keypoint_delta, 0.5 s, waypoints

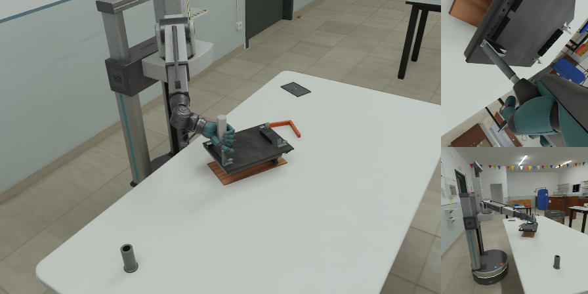R 9 897 1284, 64 17 -74, 64 42 65, 0, tips 36 65 101, 19 31 74, 6 29 74, -8 26 69, -21 27 69. Base. Camera 1103, -3 57 82, 100 4 0

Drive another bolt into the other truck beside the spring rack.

R500504500500500499500500499t497505497i500498492m500500498r500503483l503501484 B500500500
